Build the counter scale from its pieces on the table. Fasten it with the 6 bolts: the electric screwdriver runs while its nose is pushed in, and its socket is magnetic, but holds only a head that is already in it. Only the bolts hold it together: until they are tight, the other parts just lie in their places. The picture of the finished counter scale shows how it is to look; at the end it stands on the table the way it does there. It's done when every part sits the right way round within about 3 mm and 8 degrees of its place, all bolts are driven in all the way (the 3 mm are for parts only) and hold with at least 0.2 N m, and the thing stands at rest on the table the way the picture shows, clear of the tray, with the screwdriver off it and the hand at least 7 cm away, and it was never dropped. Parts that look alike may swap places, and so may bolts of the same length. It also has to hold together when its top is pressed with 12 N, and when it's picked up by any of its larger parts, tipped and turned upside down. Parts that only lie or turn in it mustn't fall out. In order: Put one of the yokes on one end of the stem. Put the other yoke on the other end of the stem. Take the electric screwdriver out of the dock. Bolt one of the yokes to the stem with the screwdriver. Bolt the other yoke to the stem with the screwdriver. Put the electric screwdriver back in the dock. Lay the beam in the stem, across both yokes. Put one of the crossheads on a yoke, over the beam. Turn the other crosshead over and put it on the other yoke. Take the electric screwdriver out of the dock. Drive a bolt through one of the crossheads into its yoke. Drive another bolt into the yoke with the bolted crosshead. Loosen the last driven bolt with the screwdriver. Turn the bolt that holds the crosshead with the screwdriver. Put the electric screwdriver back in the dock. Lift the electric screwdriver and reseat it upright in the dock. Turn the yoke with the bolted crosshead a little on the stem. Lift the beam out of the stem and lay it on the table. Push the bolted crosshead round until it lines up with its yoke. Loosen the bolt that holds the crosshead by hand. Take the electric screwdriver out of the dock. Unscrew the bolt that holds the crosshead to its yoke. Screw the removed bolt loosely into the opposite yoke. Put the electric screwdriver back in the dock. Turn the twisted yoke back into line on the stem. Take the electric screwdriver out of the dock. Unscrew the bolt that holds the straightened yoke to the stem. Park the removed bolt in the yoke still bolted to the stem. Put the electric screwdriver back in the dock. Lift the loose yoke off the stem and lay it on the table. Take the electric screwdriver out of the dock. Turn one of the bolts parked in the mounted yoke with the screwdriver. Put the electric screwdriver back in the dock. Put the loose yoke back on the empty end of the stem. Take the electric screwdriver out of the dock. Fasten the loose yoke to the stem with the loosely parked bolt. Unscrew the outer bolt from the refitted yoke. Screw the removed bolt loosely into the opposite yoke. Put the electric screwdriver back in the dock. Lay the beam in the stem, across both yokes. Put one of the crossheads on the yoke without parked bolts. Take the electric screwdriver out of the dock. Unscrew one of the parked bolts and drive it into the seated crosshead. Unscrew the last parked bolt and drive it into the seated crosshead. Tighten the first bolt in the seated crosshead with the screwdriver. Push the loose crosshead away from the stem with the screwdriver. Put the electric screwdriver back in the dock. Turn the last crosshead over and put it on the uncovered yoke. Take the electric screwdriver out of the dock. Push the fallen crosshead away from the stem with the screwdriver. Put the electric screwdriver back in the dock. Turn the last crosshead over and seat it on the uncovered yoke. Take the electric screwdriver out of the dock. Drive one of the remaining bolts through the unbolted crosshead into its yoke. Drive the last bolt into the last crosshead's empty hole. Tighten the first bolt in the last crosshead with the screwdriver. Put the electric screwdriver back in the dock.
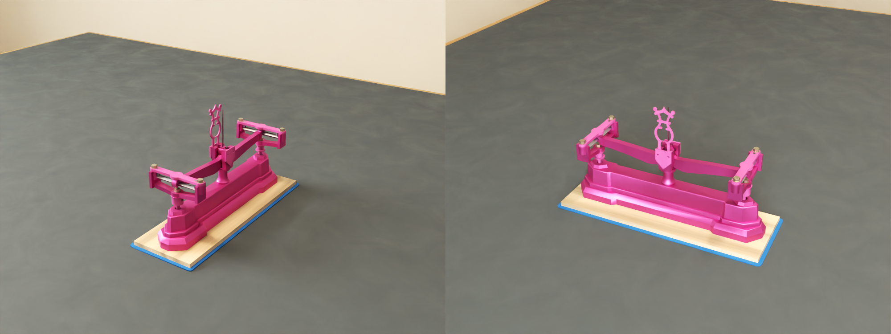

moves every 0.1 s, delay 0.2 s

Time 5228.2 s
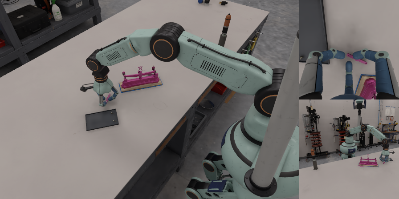C546 R443711442500600500515500599022t500481633i516509632m484509632e514608413

R500505500
R500503500
R500501500
hold
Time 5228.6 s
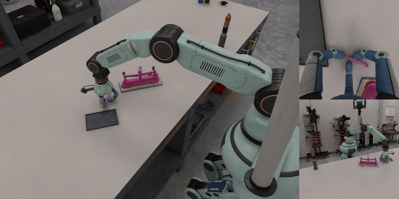C546 R443713442500600500515500599022t500481633i516509632m484509632e514609413

R500500500
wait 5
Rt500502499i499499499m502499499
Rt500504498i497498498m503498498
Rt500503499i497498499
Rm502499499
Rt500501500
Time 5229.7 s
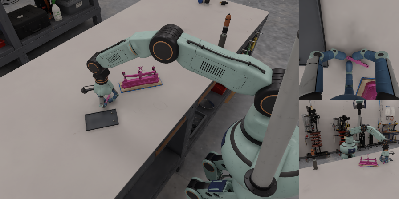C546 R443714442500600500515500599016t500484631i514508631m486508631e514609413

Rt500501500m501500500
Ri499500500
Rt500501500i499499500m501499500
Rt500501500m501499500
Rt500501500i499499500m501499500
Rt500501500m501499500
Rt500501500i499500500m501500500
Rt500501500i499500500m501500500
Rt500501500m501500500
Rt500501500i499499500m501499500
Rt500501500m501499500
Rt500501500i499499500
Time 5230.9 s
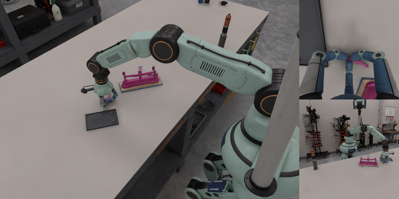C546 R443714442500600500515500599008t500488631i511506631m490506631e514609413

Rt500501500m501499500
Ri499499500
Rt500501500
Rm502500500
Rt500502500i498500499
hold
Ri498499499m502499499
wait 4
Rt500502498i497499498m503499498
hold
R500499501t500502499
R500497500i497499499m503498499
R500495500
R500493499
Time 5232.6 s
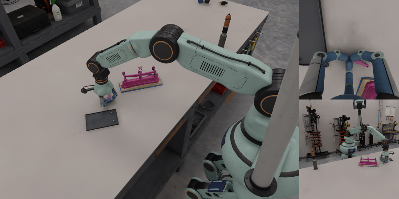C546 R443713442500600500515500599006t500489631i510505631m490505631e514608413

R500491500i496499498
R500489500m504499497
R500489500
R500493499
